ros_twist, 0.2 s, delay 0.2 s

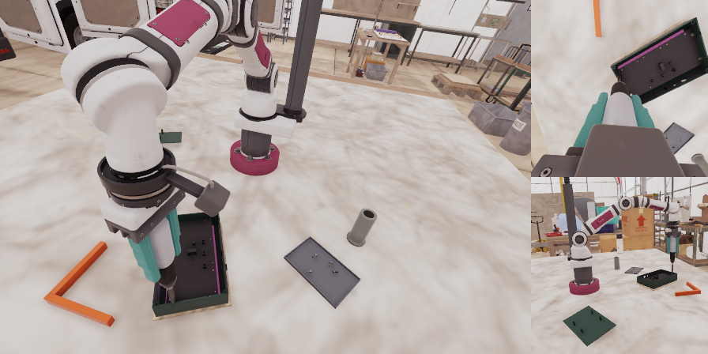R 529 -1 936, 0 -1 -100, -99 14 0, 34. Camera 697 155 1258, -78 -12 -62, -23 97 10

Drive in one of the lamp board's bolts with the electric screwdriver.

twist: {linear: {x: 0.000, y: 0.000, z: 0.000}, angular: {x: 0.00, y: 0.00, z: 0.00}}
gripper: {position: 0.000}
